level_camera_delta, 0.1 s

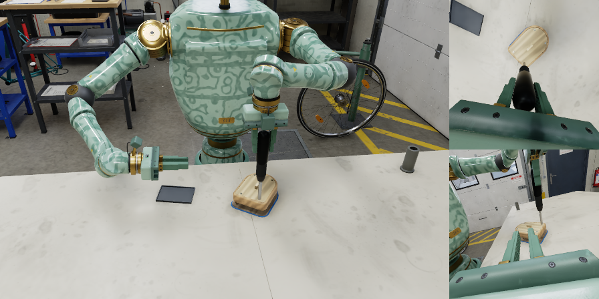R -117 606 895, 99 7 11, 11 0 -99, 17. L 105 523 849, 0 100 1, 99 0 11, 35. Camera 756, 0 53 85, 100 0 0

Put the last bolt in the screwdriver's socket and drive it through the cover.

R500500499500500500500 L501505501500500501490
